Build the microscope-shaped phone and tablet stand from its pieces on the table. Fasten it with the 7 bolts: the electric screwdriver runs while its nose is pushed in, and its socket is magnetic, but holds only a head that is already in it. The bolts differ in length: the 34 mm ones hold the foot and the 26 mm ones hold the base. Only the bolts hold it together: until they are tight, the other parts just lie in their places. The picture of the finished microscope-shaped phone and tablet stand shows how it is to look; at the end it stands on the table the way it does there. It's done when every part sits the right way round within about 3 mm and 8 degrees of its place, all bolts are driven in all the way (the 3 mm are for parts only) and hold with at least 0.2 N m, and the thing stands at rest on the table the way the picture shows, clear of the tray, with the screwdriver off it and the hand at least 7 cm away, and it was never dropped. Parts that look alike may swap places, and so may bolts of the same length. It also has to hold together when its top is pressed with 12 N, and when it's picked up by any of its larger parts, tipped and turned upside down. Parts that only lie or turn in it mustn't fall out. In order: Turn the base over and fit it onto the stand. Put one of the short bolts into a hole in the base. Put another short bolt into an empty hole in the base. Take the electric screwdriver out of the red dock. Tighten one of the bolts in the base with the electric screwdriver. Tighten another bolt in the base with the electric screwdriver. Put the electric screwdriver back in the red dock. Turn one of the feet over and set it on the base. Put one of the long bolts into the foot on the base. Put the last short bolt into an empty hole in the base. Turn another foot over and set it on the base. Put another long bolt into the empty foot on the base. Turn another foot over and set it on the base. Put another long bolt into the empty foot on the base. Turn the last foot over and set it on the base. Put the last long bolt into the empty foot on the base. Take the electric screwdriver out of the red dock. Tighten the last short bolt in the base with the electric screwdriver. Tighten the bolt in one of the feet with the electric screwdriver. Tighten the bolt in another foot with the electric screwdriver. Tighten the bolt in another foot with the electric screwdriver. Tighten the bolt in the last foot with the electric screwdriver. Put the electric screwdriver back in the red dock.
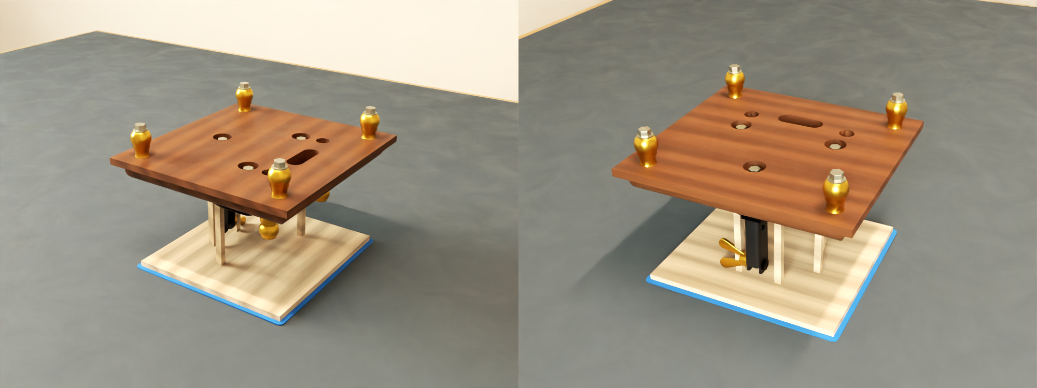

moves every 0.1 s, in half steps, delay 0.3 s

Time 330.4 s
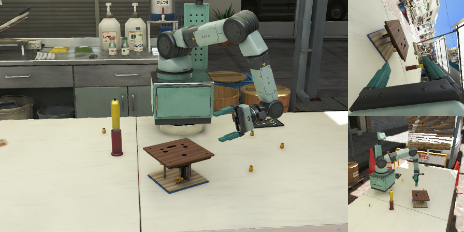C519 R545642621411522461473404509093e564556647

R559504588489518471500
R557506587490516474500
R558506589490516474500
R557506591490518474500
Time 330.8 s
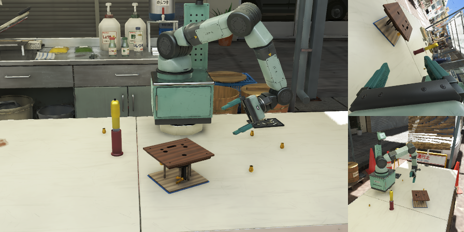C519 R557643640413538470455414522094e567550654

R559506592490518474500
R561504591490516474500
R561504589490516474500
R562506587490516474500
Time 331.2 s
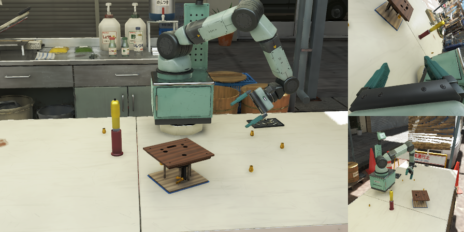C519 R569644659418553476442426535094e571546661

R559508583491516475500
R560510586491516475500
R560510586490516474500
R559510588490516474500
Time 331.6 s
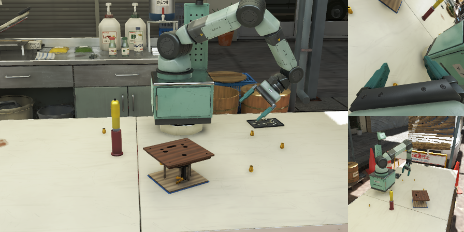C519 R582645678427566480434441547094e576543670

R562510587489516471500
R560510581489518471500e517500544
R562510582489518471500
R564510583490518469500
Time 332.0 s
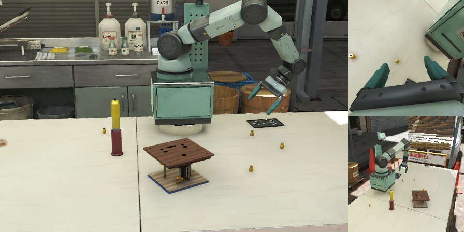C519 R594647696439577483431459559094e580542680

R560510581488518468500
R557510575488520468500
R549510564489518471500
R540508547490514476500
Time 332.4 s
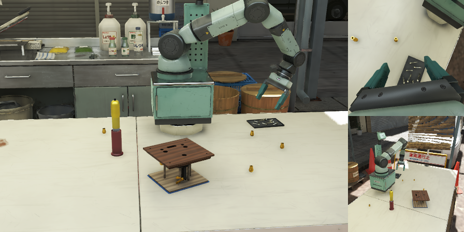C519 R608649714455588483433479571094e583542691

R525506530494508483500
R514504519497504489500
R505502507498502495500
hold
